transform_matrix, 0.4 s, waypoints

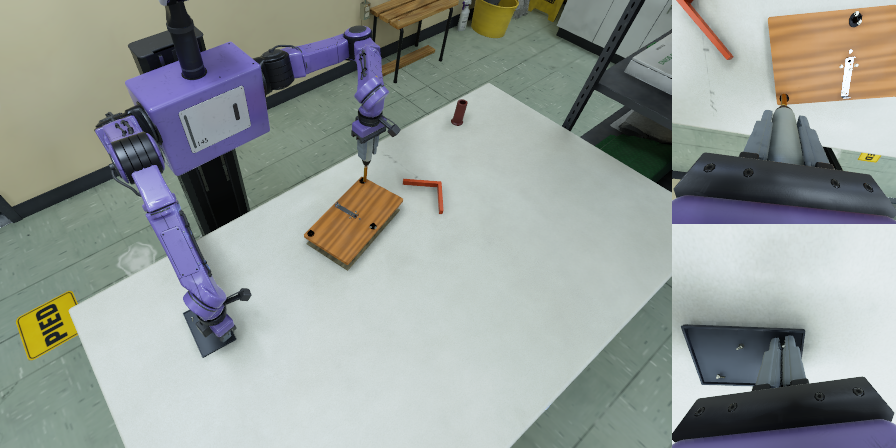R 562 -293 16, 0 0 -100, 99 11 0, 6. L 403 341 188, 1 0 -100, -2 -100 0, 32. Base. Camera 1097 -345 1088, -47 38 -79, 63 78 0
right matrix: -0.112 0.994 -0.002 0.562 0.994 0.112 -0.004 -0.293 -0.004 -0.002 -1.000 0.016; gripper: 0.006
left matrix: 1.000 -0.018 0.012 0.403 -0.018 -1.000 0.000 0.341 0.012 0.000 -1.000 0.188; gripper: 0.032
base: 0.000 0.000 0.000

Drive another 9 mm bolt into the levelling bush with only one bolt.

right matrix: -0.112 0.994 -0.001 0.561 0.994 0.112 -0.003 -0.294 -0.003 -0.001 -1.000 0.016
left matrix: 1.000 -0.018 0.013 0.404 -0.018 -1.000 0.001 0.342 0.013 -0.002 -1.000 0.186; gripper: 0.000
